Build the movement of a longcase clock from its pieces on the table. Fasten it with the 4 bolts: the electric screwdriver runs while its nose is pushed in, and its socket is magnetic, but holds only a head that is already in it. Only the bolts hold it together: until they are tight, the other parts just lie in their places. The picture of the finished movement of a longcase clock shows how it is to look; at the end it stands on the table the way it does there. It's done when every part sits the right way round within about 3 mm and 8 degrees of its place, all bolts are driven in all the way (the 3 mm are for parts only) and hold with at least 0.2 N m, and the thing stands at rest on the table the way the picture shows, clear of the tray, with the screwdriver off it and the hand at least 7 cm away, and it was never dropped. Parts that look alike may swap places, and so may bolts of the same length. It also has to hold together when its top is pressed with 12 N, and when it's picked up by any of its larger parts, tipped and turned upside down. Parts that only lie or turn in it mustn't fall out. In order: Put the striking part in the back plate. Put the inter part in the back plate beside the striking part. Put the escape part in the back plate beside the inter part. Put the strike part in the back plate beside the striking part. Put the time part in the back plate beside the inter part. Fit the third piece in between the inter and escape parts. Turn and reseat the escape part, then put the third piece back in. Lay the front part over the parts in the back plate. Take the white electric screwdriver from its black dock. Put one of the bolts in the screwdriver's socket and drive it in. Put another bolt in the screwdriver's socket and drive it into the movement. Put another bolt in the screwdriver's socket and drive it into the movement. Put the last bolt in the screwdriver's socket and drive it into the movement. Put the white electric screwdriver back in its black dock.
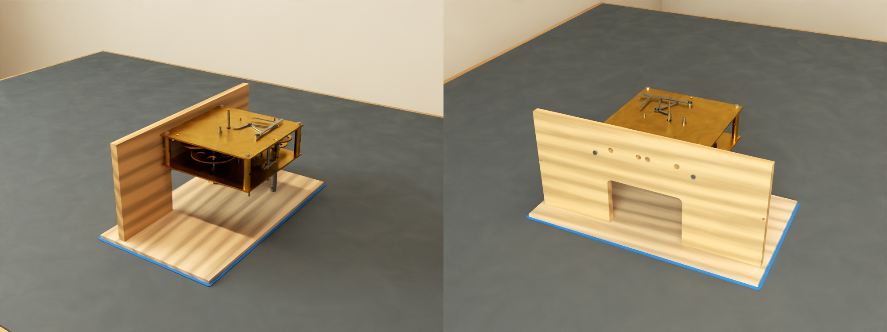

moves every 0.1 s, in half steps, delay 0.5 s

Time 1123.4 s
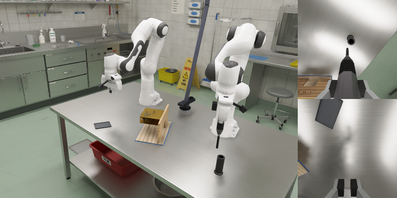C523 R435666673500600500427500568010e514550731 L596639516499600502476502403033e647549619

hold
hold
hold
hold
hold
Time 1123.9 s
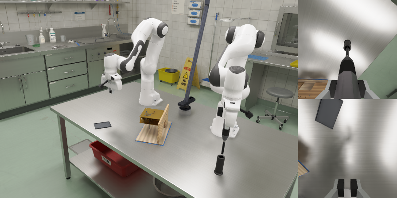C523 R435666673501600500427500568010e514550731 L600643511499600502478501403033e643549615

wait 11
L500500500
L500512500
L498524501
L498536501
L498542501
L501544502
L500542500
L500544500
L501546502
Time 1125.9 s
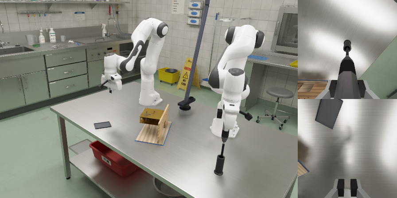C523 R435666673501600500427500568010e514550731 L599646511499600502478501403033e642549614

L501544502
L500544500
L502542499
L503536501
L503520501
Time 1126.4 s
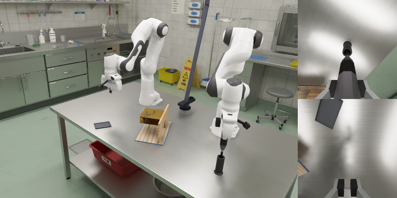C523 R435666673500600500427500568010e514550731 L599658511499600502478502403033e638549609

L501506502
hold
hold
hold
L500500500
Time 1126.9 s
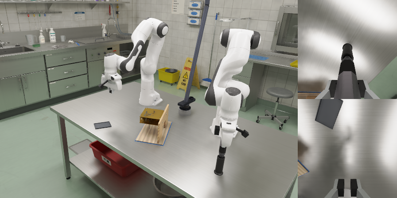C523 R435666673500600500427500568010e514550731 L600669512499600502478502403033e632550603

L498504501
L498508501
L498508501
L500508500
L500508500
L500498500
hold
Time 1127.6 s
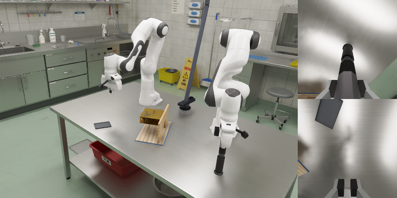C523 R435666673501600500427500568010e514550731 L600670512499600502478501403033e631550602

hold
hold
hold
hold
L501500502500500500519
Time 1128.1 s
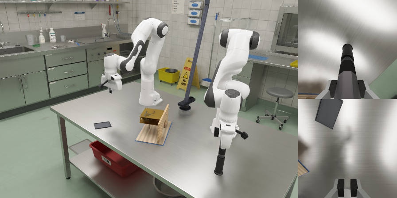C523 R435666673501600500427500568010e514550731 L599671512499600502478501403033e630550601

hold
hold
hold
hold
hold
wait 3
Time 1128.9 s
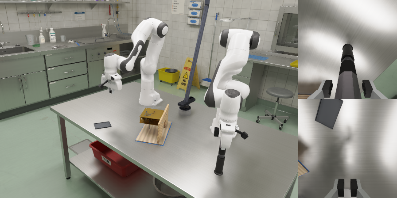C523 R435666673501600500427500568010e514550731 L600671512499600501478501403052e631550601

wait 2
L500498500
L500484500
L499468498
L499452498
L498442501500500500516
L506434506
L514432513500500500528
L519442517
L514456517
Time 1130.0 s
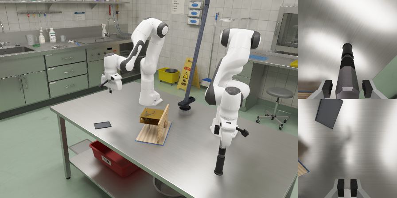C523 R435666673501600500427500568010e514550731 L599667512499600501478501403052e632550603

L509476511
L503490505
hold
hold
hold
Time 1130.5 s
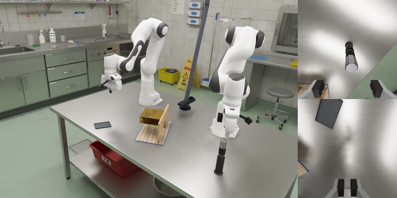C523 R435666673501600500427500568010e514550731 L602651515499600501478501403080e643549614

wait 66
R502500499500498500505
R506496494501494497500
R512490489502486495504
R519482478502476492500
R528478468504466491508
R536472459504456486500
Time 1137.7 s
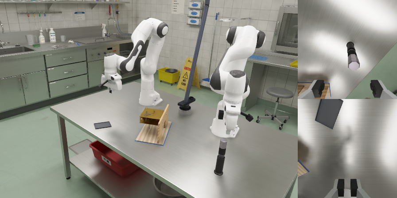C523 R435666673501600500427500568010e514550731 L603649516499600501478501403080e645549617

R546470451504448482509
R551470444503444480500
R553472440500442479509
R554476442498442476500
R554482444497442474509
